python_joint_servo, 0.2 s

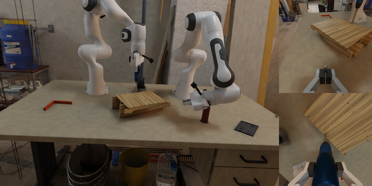R joints 30 -21 24 150 11 51 -30, 300 -36 263, -1 0 -100, 97 -26 -1, 37. L joints 8 28 -17 127 71 87 23, 521 245 131, -17 -94 -31, -98 18 0, 2. Camera 1473 -35 515, -94 2 -33, 0 100 5
right.servo_j([0.523, -0.370, 0.411, 2.620, 0.196, 0.882, -0.527])
right.gripper.move(0.037)
left.servo_j([0.143, 0.485, -0.289, 2.215, 1.239, 1.521, 0.401])
left.gripper.move(0.002)

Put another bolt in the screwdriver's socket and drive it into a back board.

right.servo_j([0.521, -0.360, 0.402, 2.616, 0.201, 0.882, -0.541])
right.gripper.move(0.027)
left.gripper.move(0.000)
